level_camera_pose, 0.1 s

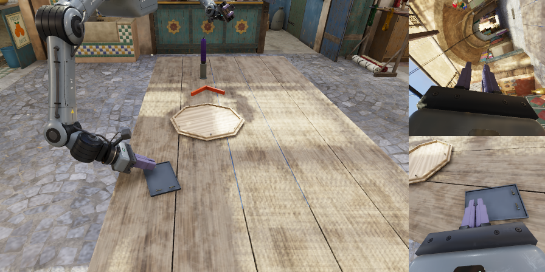R -174 555 694, 75 56 35, 40 2 -91, 6. L 118 184 1422, 4 -21 -98, 60 79 -14, 27. Base. Camera 595, 0 54 84, 100 -1 0
R457639424575556535540502409006 L530546606504479402560579486027 B500500500

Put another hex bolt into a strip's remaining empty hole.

R459636425576556532531511406000
